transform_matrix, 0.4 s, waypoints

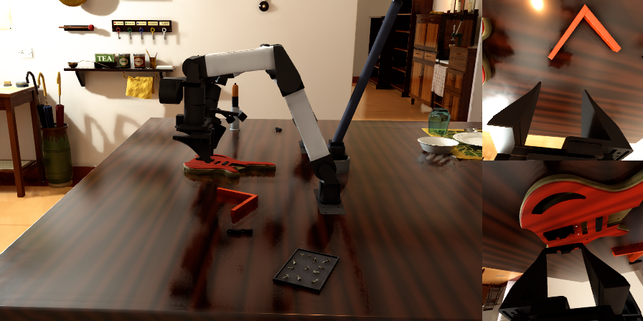R 440 -18 840, 19 39 -90, -89 46 1, 63. L 400 297 889, 3 2 -100, 1 100 2, 75. Camera 263 1599 1262, 4 -96 -28, -100 -4 1
right matrix: -0.423 -0.886 0.190 0.440 -0.797 0.464 0.387 -0.018 -0.431 0.013 -0.902 0.840; gripper: 0.063
left matrix: -1.000 0.010 0.028 0.400 0.011 1.000 0.019 0.297 -0.027 0.020 -0.999 0.889; gripper: 0.075

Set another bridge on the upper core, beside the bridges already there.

right matrix: -0.323 -0.936 0.142 0.443 -0.845 0.352 0.402 0.005 -0.426 0.010 -0.905 0.816; gripper: 0.061
left matrix: -1.000 0.011 0.027 0.400 0.012 1.000 0.019 0.297 -0.027 0.020 -0.999 0.889
